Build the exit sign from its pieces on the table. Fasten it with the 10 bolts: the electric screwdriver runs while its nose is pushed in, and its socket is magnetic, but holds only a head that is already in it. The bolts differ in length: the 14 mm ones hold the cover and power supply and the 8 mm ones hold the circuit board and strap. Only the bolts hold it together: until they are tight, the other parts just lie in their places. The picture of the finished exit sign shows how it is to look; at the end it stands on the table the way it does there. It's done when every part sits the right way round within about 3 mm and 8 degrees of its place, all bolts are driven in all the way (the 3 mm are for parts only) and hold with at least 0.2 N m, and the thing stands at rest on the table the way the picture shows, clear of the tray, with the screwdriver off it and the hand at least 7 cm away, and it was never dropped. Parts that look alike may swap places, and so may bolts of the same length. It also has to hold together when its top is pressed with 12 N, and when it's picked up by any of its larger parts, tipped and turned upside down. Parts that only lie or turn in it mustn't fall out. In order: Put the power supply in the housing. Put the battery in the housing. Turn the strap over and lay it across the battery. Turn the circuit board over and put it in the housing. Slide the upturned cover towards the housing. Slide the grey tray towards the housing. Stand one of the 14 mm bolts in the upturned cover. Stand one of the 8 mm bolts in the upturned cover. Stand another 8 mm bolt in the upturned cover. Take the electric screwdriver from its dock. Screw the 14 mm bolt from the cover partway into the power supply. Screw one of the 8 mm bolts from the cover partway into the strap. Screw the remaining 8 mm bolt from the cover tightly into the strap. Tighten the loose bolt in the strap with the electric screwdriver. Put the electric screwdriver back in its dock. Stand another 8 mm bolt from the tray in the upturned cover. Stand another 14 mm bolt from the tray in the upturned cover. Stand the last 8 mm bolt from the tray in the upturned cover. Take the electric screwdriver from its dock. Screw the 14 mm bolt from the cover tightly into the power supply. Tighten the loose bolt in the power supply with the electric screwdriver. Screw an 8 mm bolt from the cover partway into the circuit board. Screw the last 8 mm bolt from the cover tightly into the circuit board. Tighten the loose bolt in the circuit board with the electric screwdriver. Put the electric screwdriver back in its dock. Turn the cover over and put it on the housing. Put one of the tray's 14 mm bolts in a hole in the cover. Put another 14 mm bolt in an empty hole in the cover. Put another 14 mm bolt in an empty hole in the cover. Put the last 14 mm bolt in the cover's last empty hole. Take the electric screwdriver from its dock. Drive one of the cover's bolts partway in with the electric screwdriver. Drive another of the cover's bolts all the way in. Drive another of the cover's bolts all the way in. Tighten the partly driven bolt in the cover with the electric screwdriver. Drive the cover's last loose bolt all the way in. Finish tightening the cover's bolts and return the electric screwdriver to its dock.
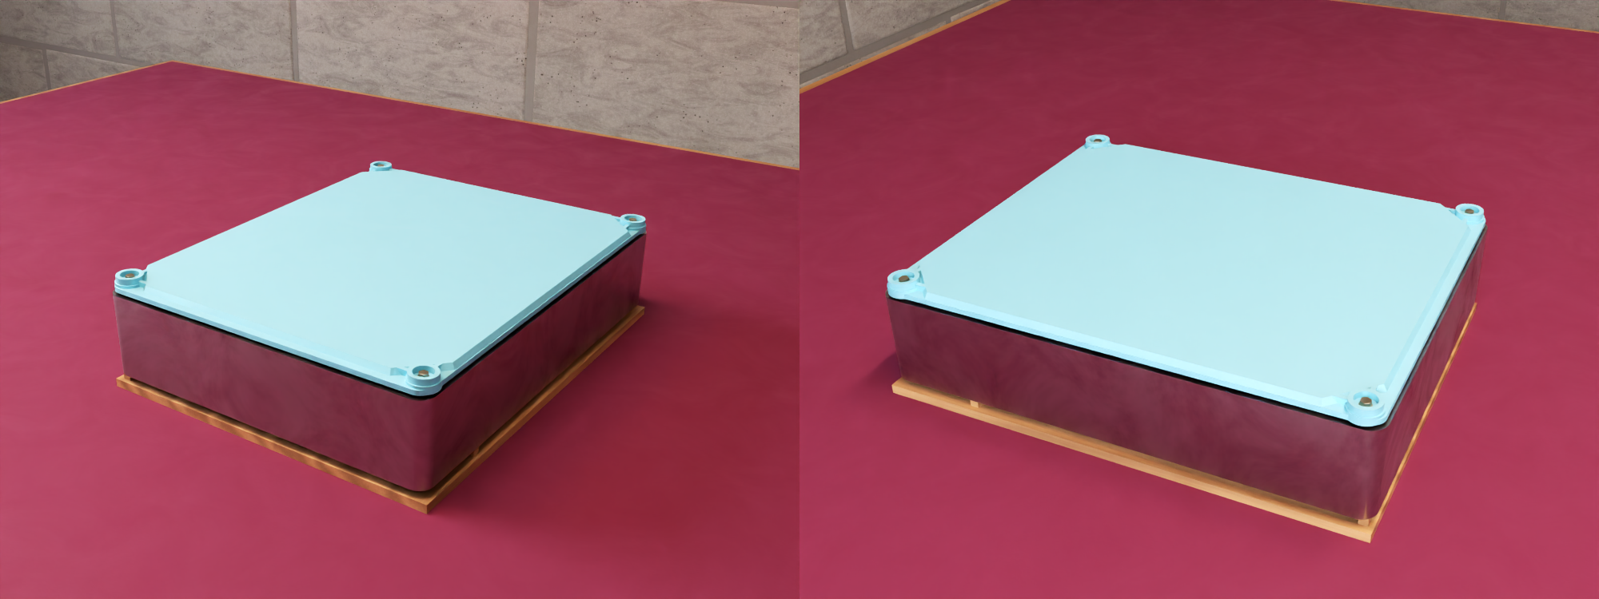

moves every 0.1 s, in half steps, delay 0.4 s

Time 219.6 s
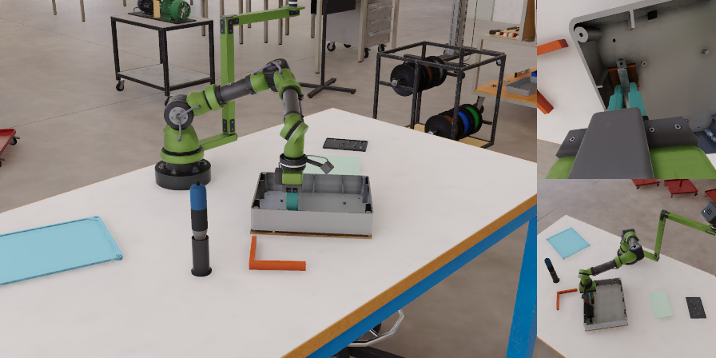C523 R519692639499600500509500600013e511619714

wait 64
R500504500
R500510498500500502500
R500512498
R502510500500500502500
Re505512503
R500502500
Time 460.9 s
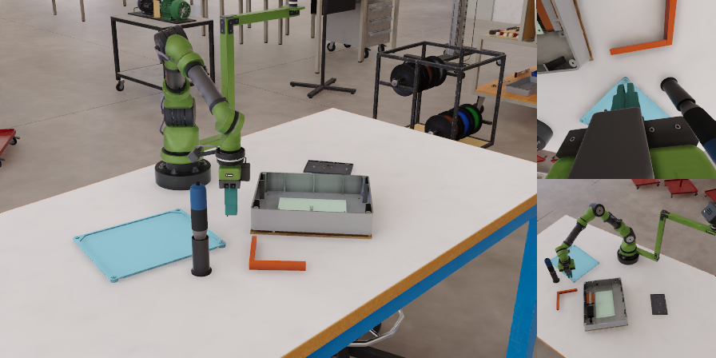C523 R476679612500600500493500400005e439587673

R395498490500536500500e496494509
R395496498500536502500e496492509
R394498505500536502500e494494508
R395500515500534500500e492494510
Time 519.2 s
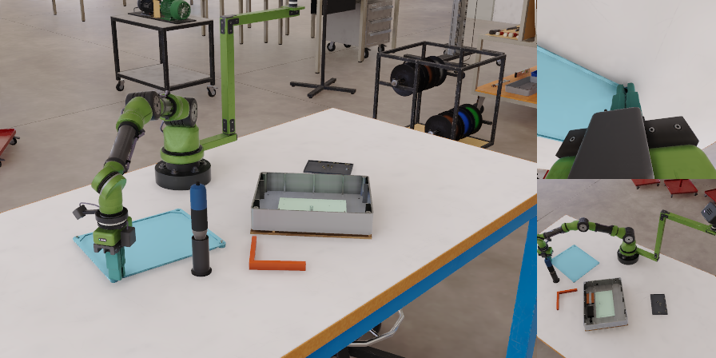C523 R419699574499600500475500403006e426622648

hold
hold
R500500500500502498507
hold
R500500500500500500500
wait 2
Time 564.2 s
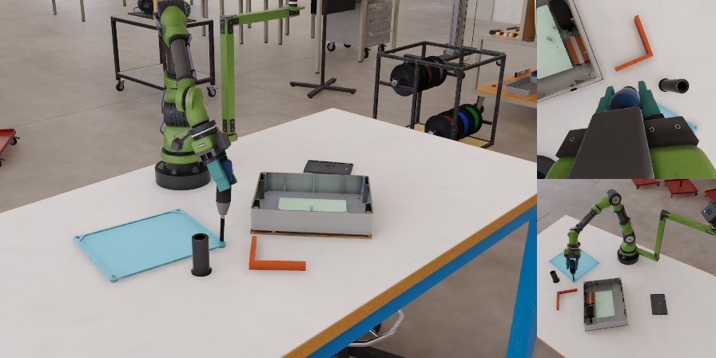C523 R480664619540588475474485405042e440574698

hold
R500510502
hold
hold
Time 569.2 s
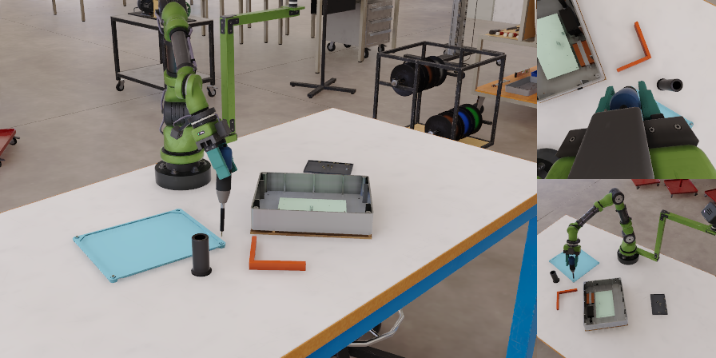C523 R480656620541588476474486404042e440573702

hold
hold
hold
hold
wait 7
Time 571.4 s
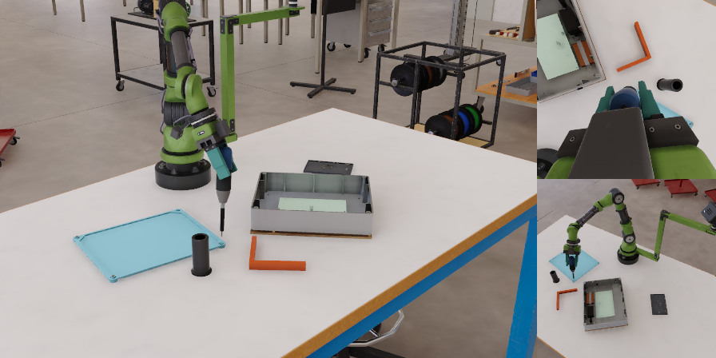C523 R480656620541588476474486404042e440572702

R548428513502500500500
R575452521504500499500
R589482528505500497500
R598500532507500496500
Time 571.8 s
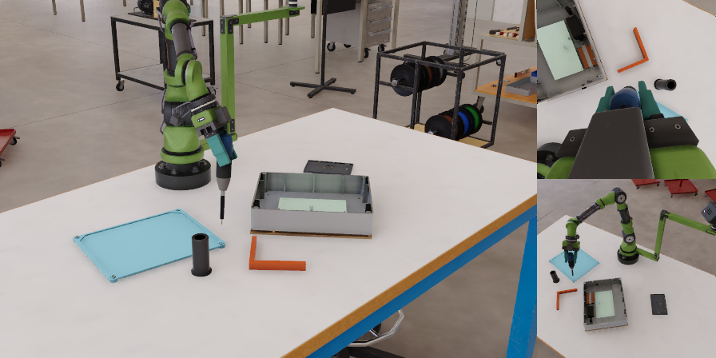C523 R481644620540588476474486404042e440571707

R600502532507500496500
R601498527505500497500
R600498521506500499500
R598496524506500499500
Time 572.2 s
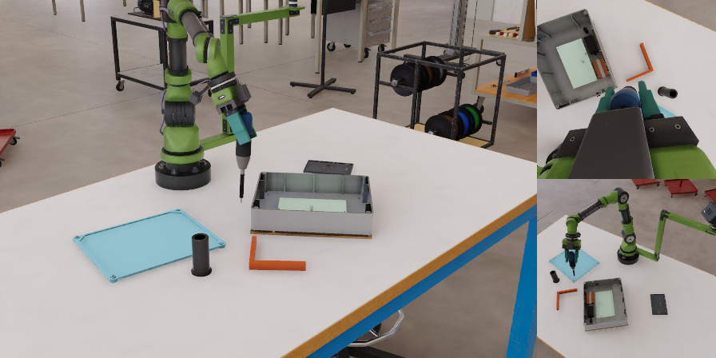C523 R495636624541589478474489404042e442571707

R599496528505500497500
R589502526505500497500
R575510521505500497500
R548524511
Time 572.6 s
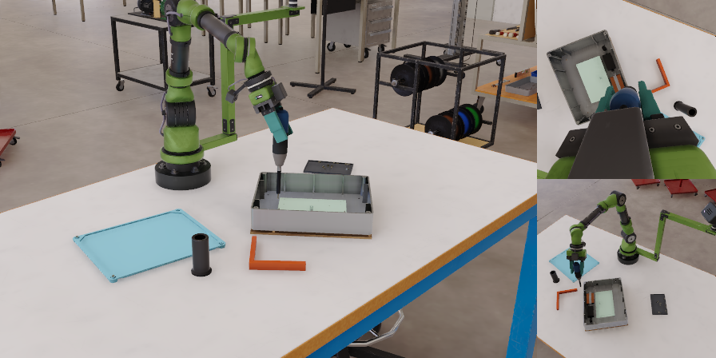C523 R520636631542589483474495404042e448574700

R519538504
R502550501
R499554502
R498546500
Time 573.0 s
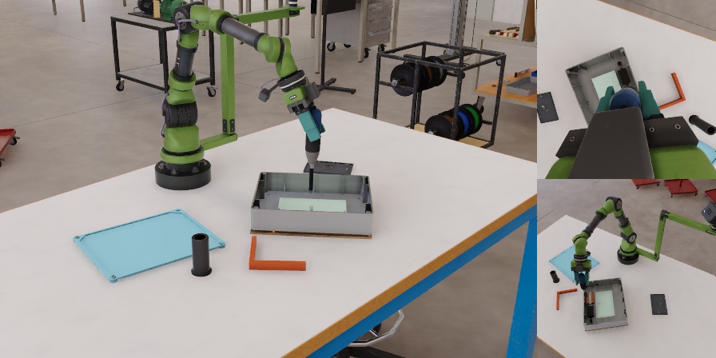C523 R538638636544589487473499404042e455577694

R498534500
R498520500
hold
hold
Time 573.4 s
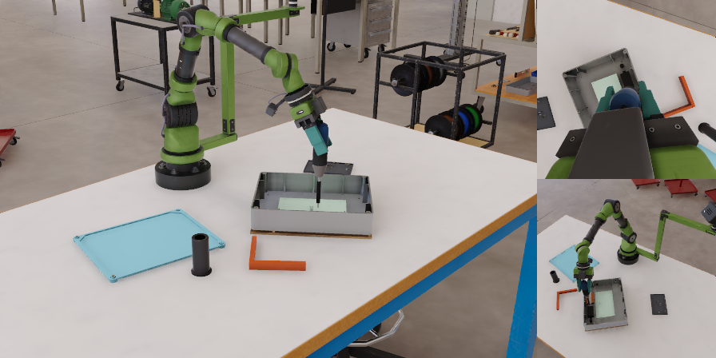C523 R539649636544589487474499404042e456578692

hold
hold
hold
hold
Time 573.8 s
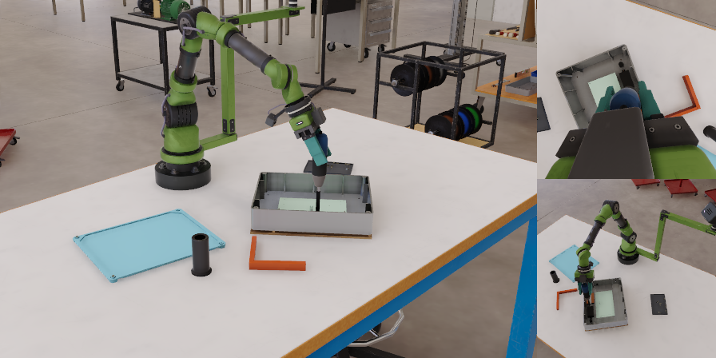C523 R539653636544589487474499404042e456578691

hold
hold
hold
hold
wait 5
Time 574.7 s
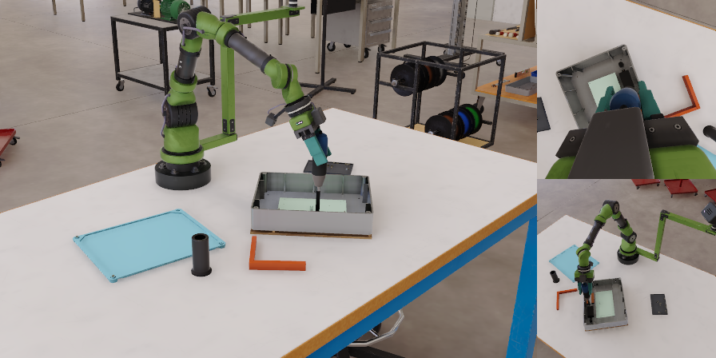C523 R539653636544589487474499404042e456578691

hold
hold
hold
hold
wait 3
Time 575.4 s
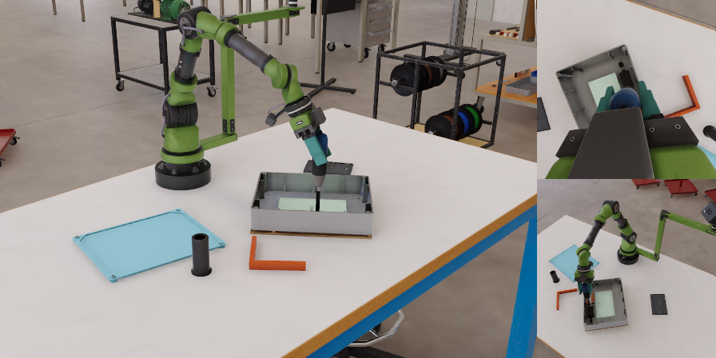C523 R539653636544589487474499404042e456578691

hold
hold
hold
hold
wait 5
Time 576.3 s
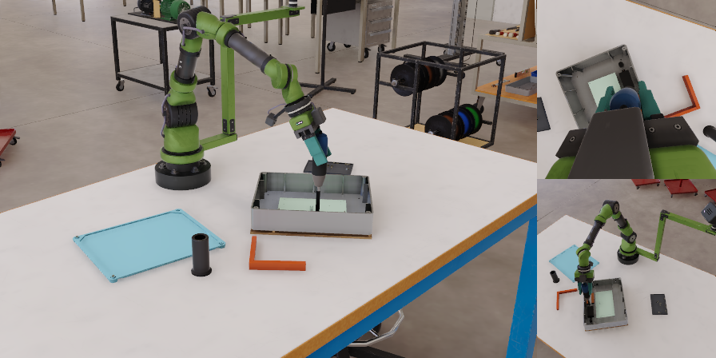C523 R539653636544589487474499404042e456578691

hold
hold
hold
hold
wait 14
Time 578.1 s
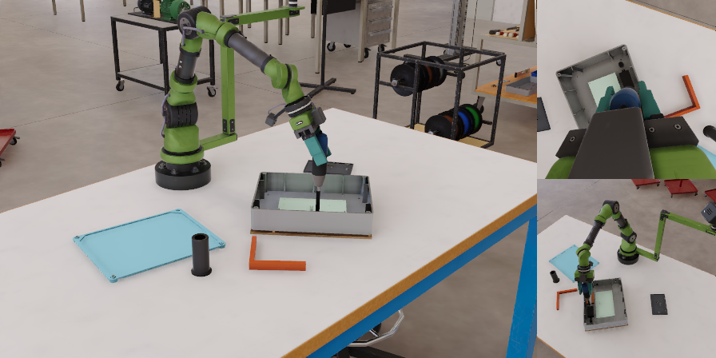C523 R539653636544589487474499404042e456578691

hold
hold
hold
hold
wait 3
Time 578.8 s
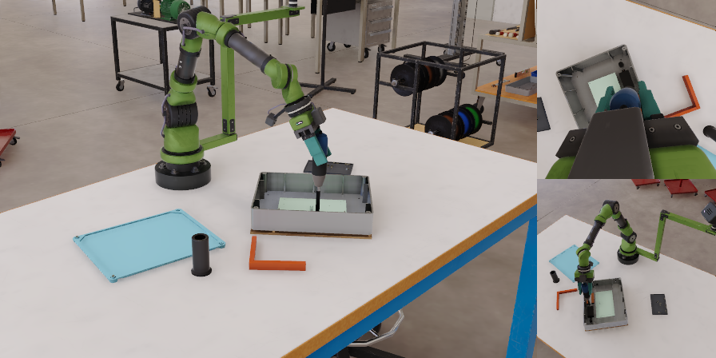C523 R539653636544589487474499404042e456578691

hold
hold
hold
hold
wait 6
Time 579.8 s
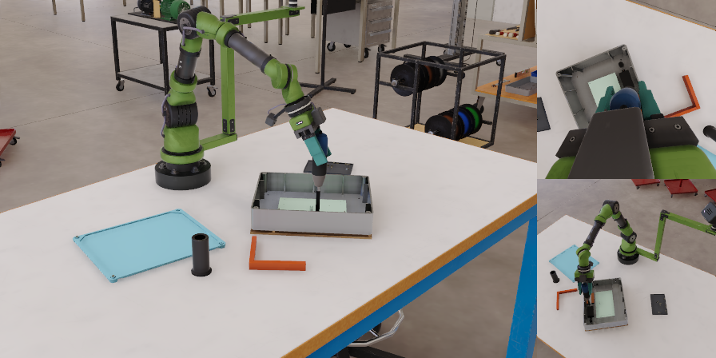C523 R539653636544589487474499404042e456578691

hold
R498500500
R496506501
R495508503
R495510503
R499508502
R502508500
R502506500
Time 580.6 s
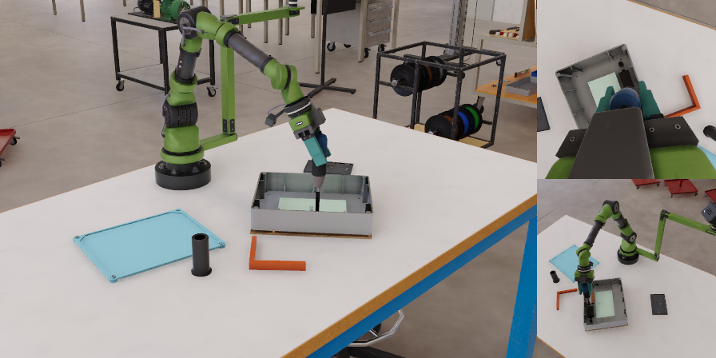C523 R538654636544589487474499404042e456578691

R500504502
R500504502
R500504500
R500504500
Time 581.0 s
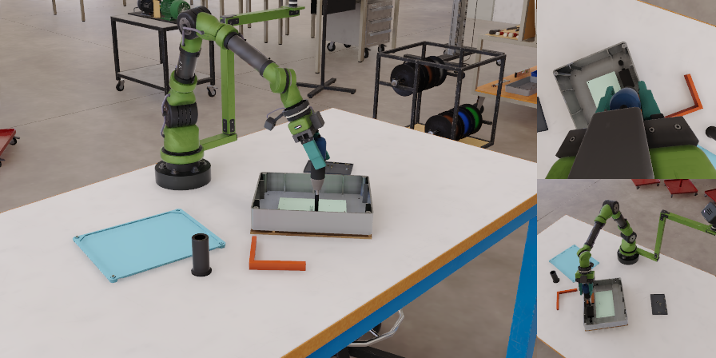C523 R538656637544589487474499404042e456579690

R500504500
R500504500
R500504500
R500504500
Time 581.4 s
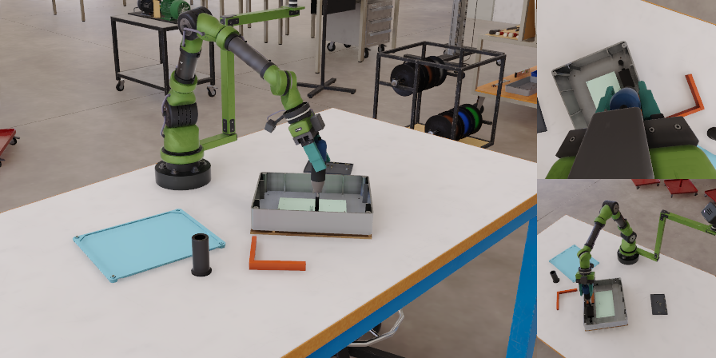C523 R538657637544589487474499404042e456579690

R500502500
R498504500
R498504500
R500498500
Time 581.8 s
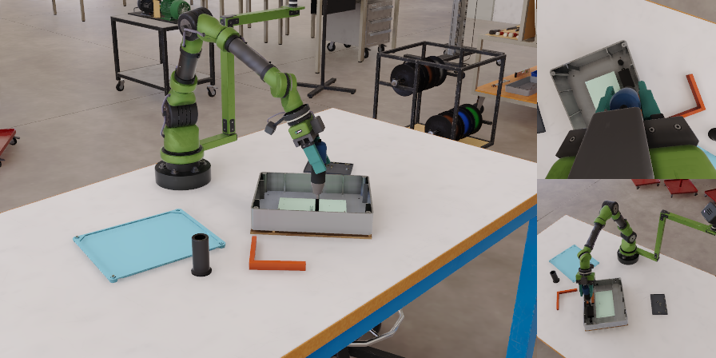C523 R538659637544589487474499404042e457579690

hold
R500498500
hold
hold
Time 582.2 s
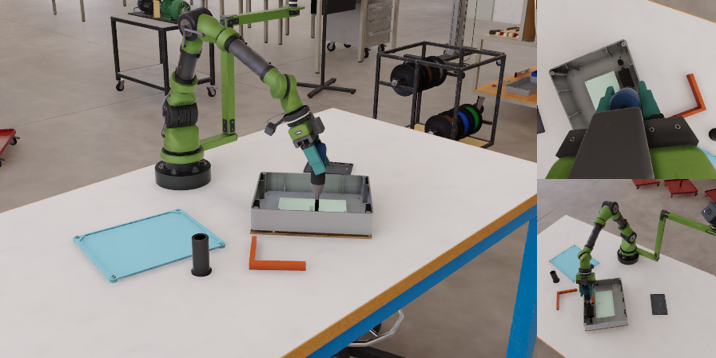C523 R538659637544589487474499404042e457579690

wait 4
R498500500
R498502500
R498504500
R498506500
R498508500
R498510500
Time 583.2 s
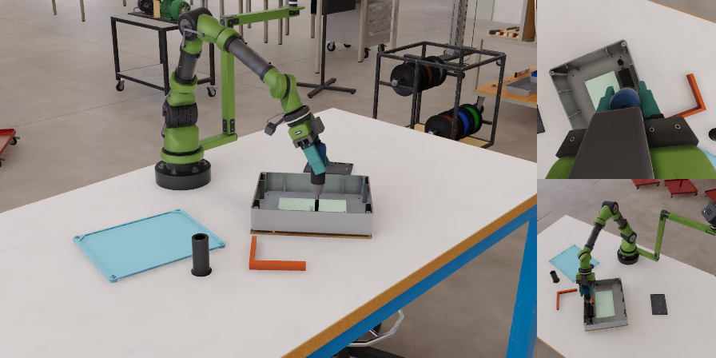C523 R538659637545589487474499404042e456579690

R498512500
hold
hold
hold
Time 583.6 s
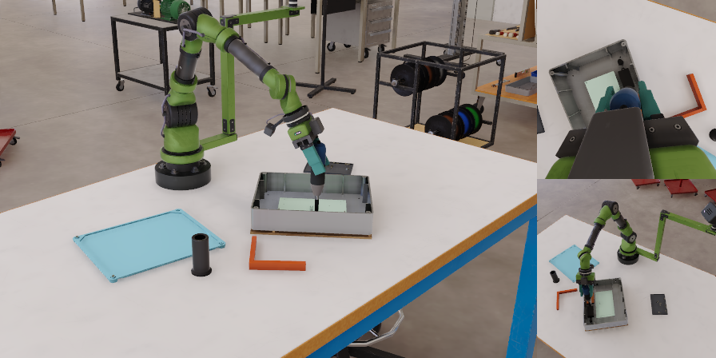C523 R538660637545588487474499404042e456579690

hold
hold
hold
hold
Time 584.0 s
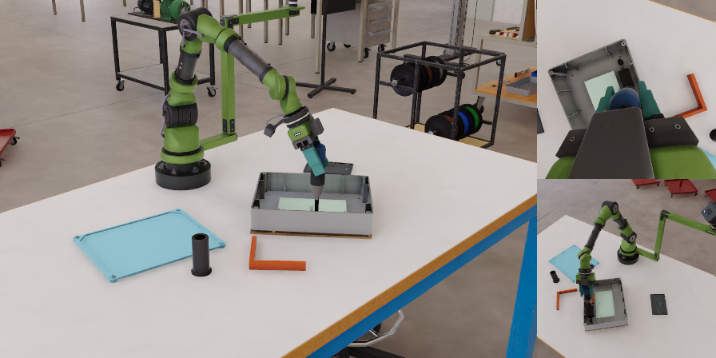C523 R538660637545588487474499404042e456579689

hold
R498506500
R498500500
R498494500
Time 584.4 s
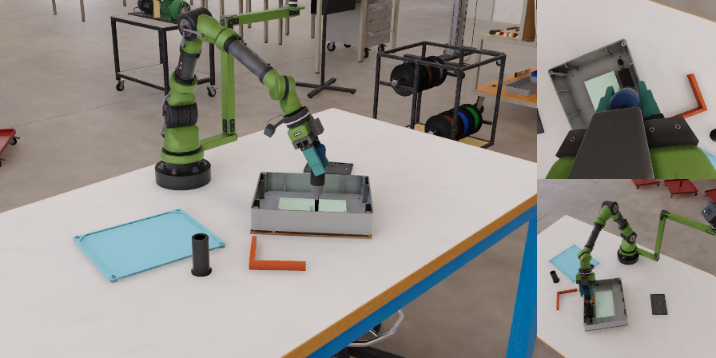C523 R538660637545588487474499404042e456579689

R500488500
R500480500
R500472502
R502474501
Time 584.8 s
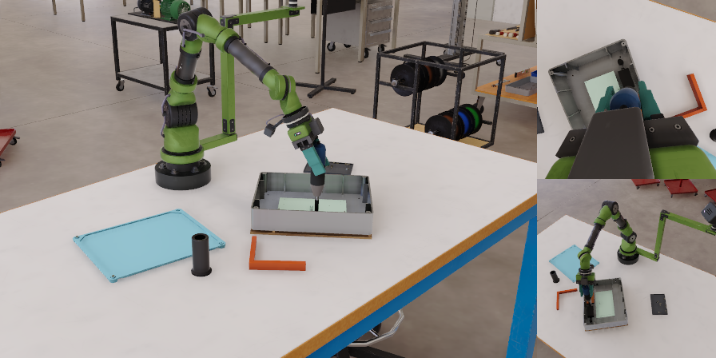C523 R538659637545588487474499404042e456579690

R502480501
R500486500
R500492500
hold
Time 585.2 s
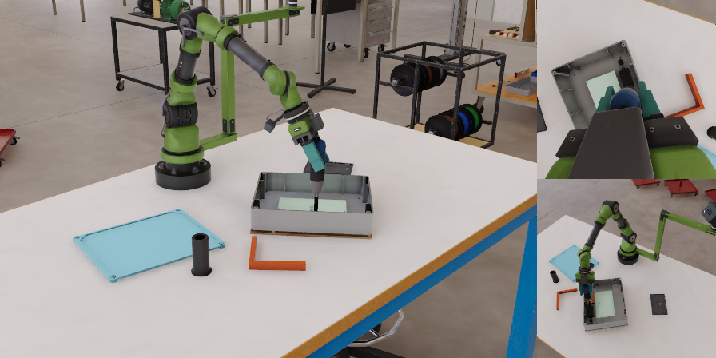C523 R538656637544589487474499404042e456578691

hold
hold
hold
hold
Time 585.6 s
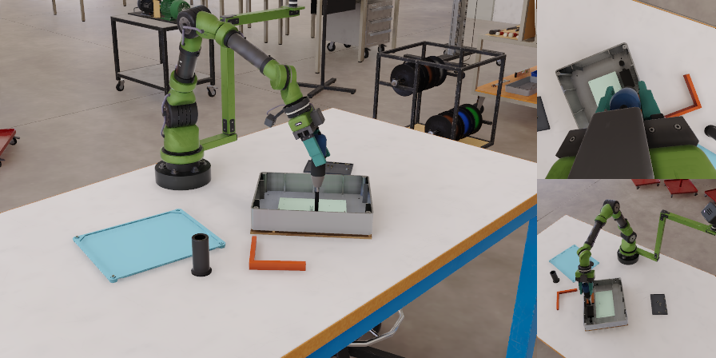C523 R538654637544589487474499404042e456578692

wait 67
R500494500
R500486500
R500476500
R500470500
R497464497
R484462485500504500500
R462466472500508500500
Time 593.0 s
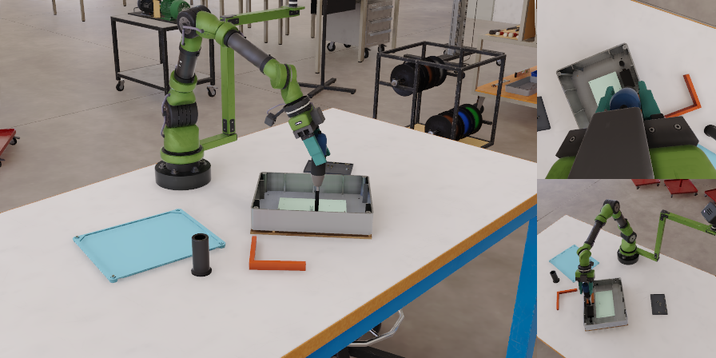C523 R538652637544589487474499404042e456578692

R438482457500514500500
R418498448500520500500
R410506441500522500500
R411508439500522500500
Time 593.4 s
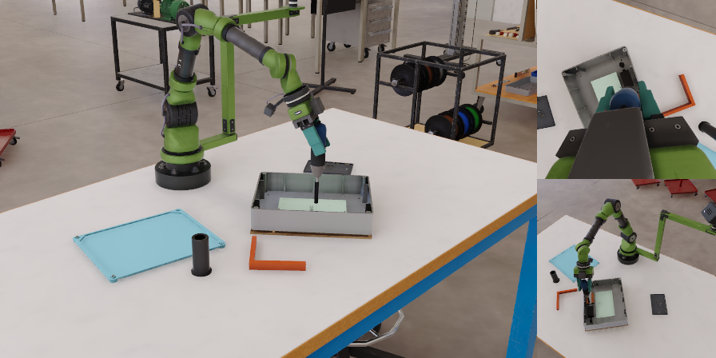C523 R536645635544589486472499404042e454576694

R412510441500522500500
R413508445500522500500
R409502448500522502500
R404498453500522502500
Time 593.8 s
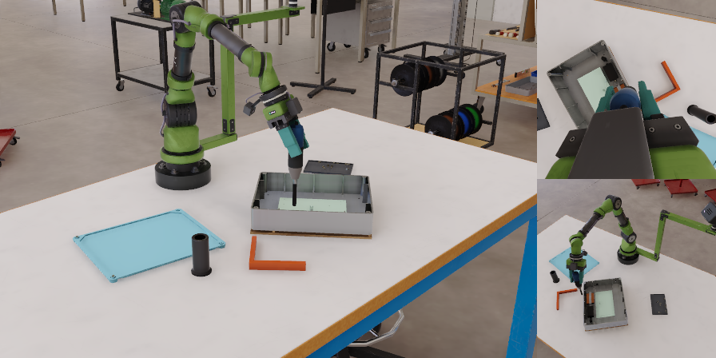C523 R518645623542589480458499409042e448575695

R402498460500522500500
R399504466500522500500
R398506471500522500500
R399504475500524500500
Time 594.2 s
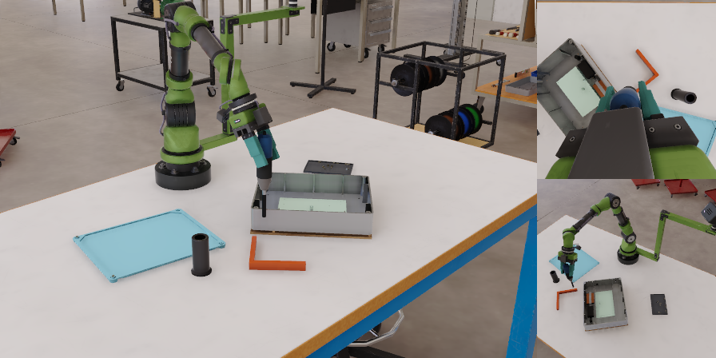C523 R499646612537589474444499417042e445575695

R396506480500524500500
R395506484500522500500
R394506486500522502500
R391506491500522502500
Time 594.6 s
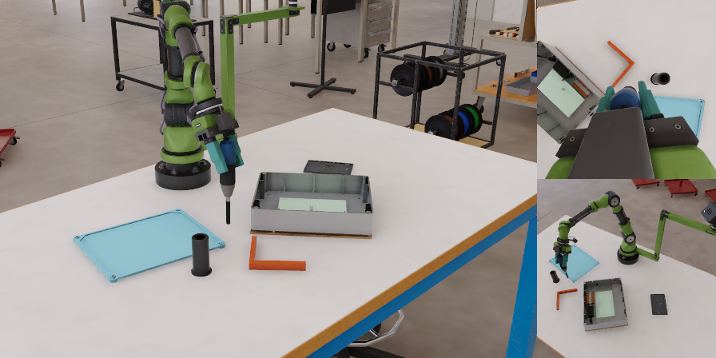C523 R477647604533589468431500428042e441574696

R392506495500522500500
R393504501500524500500
R396504511500524500500e496498507
R397504518500524500500
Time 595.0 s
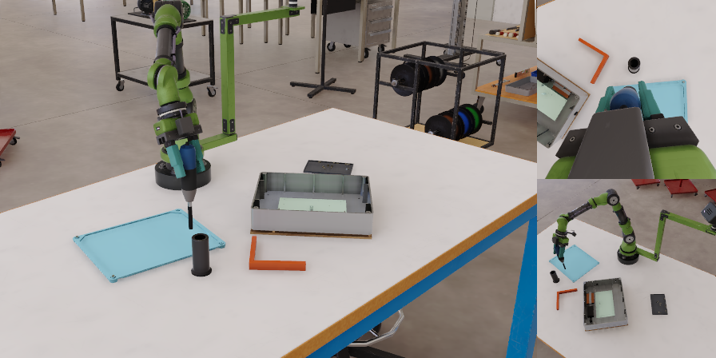C523 R454649601526589463419499441042e437574696

R402504521500522500500
R401504524500524502500e497498505
R404506529500524502500
R407506533500522500500
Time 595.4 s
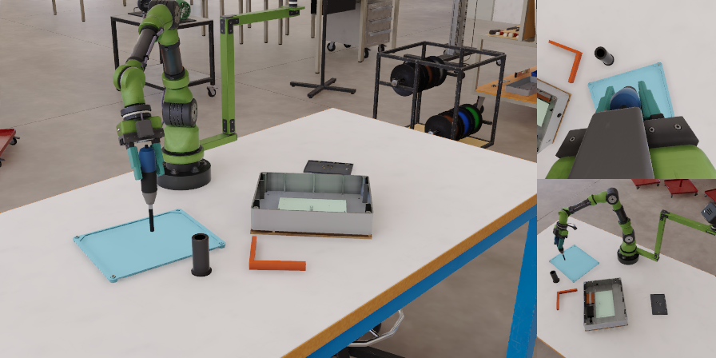C523 R431651602520589459410500456042e435574698

R401510532500522500500e494502493
R402514528500522500500
R410510526500522500500e493506481
R418506526500520502500
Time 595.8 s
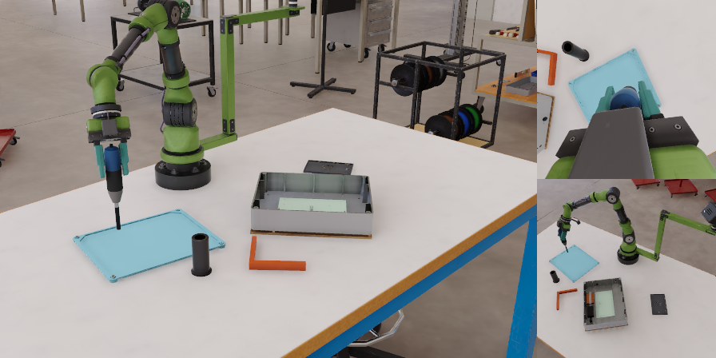C523 R410652608512589456404499472042e433574699

R451512518
R478518509500504500500
R497512503e502504491
hold
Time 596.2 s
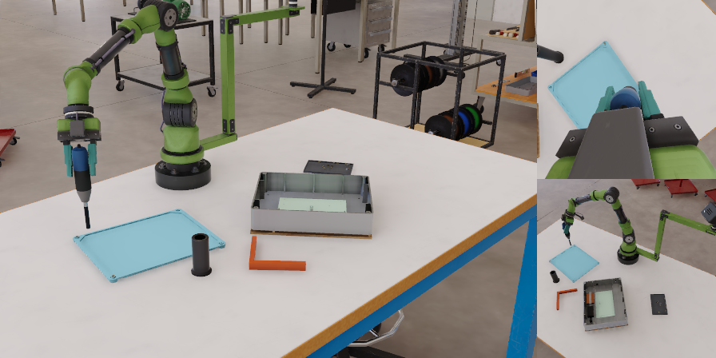C523 R389655614505589455401500488042e432575696

hold
hold
hold
hold
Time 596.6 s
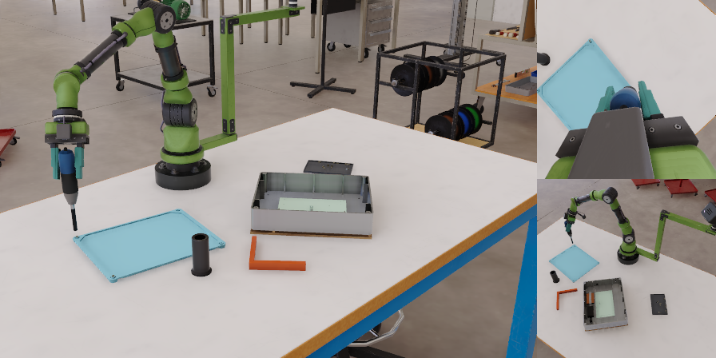C523 R385658616503589454400499491042e432575694

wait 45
R499500502
R499506504
R499512506
R500514508
R499514506
hold
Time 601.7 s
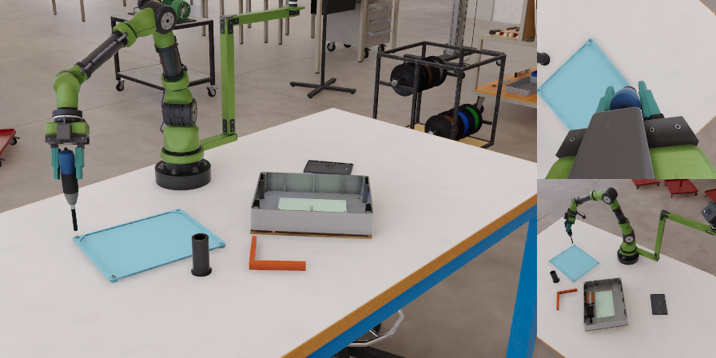C523 R385658616503589455400499491042e431575694

R500500502
hold
hold
R500498500
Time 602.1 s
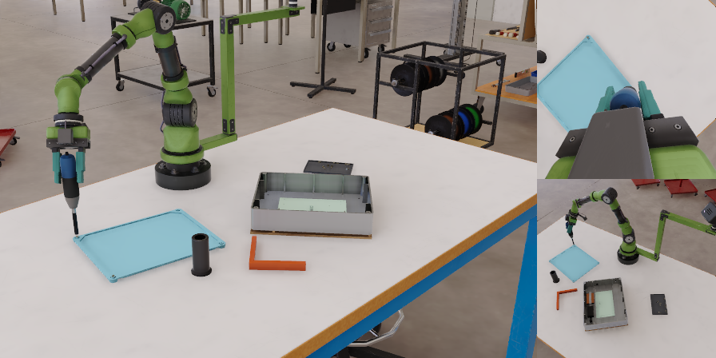C523 R385661617503589455400499491042e431576693

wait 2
R500502502
R500506502
R498508500
R498506500
R499506502e508502490
R500508502
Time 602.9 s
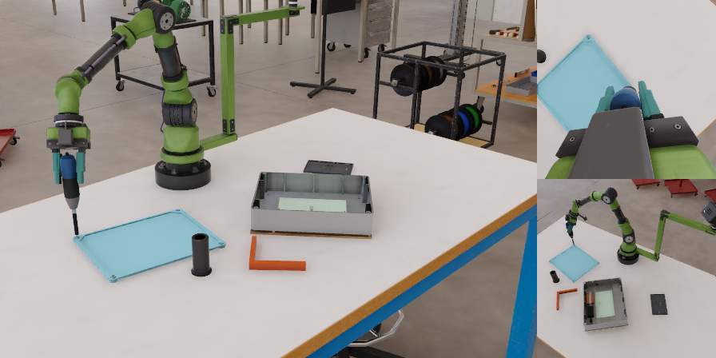C523 R385662618503589455400499491042e431576693

R500510502
R500510502
R502508501
R502508501
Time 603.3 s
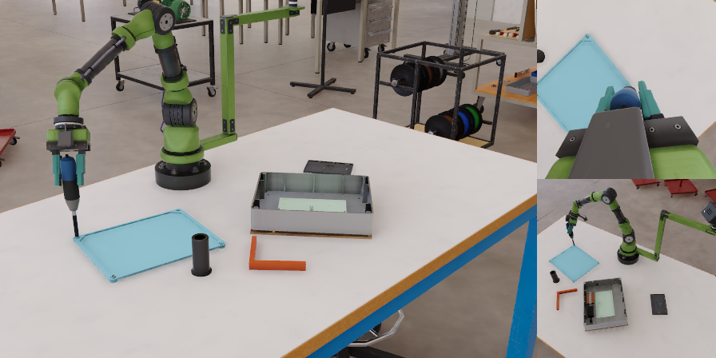C523 R384663618504589454400500491042e432576692

hold
hold
hold
hold
